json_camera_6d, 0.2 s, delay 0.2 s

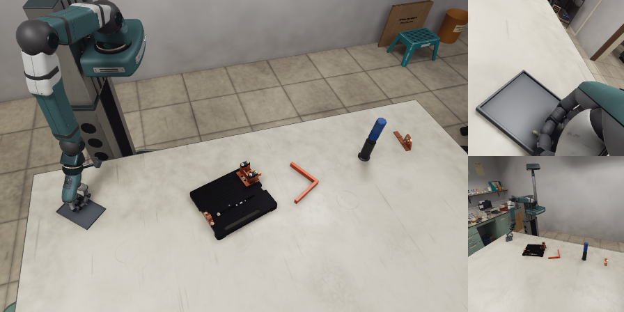R -544 178 1218, 17 63 76, -43 74 -52, 0, tips 18 38 106, 19 52 107, 6 44 65. Base. Camera 1047, 0 -65 -76
{"arm": {"position": [-0.544, 0.178, 1.218], "rotation": [0.887, 0.239, -0.394, -0.429, 0.742, -0.515], "gripper": 0.000, "thumb": [0.018, 0.038, 0.106], "index": [0.019, 0.052, 0.107], "middle": [0.006, 0.044, 0.065]}, "base": [0.000, 0.000, 0.000]}

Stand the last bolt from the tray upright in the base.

{"arm": {"position": [-0.544, 0.173, 1.214], "rotation": [0.887, 0.240, -0.394, -0.430, 0.742, -0.515], "gripper": 0.000, "thumb": [0.019, 0.046, 0.101], "index": [0.021, 0.044, 0.103], "middle": [0.006, 0.045, 0.063]}, "base": [0.000, 0.000, 0.000]}
